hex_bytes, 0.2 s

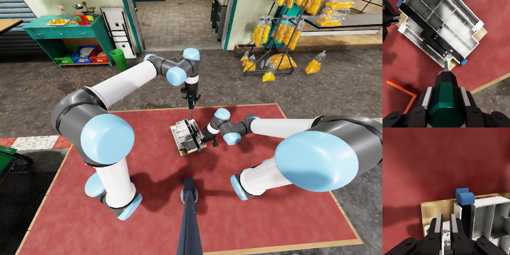R 89 792 411, -29 95 -11, -88 -31 -35, 10. L 1 578 598, 0 100 -3, -90 1 44, 33. Camera 852, 0 83 56, 100 0 0

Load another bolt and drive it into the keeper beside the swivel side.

7E97ED64280D804754E2B800800800800800800FF3
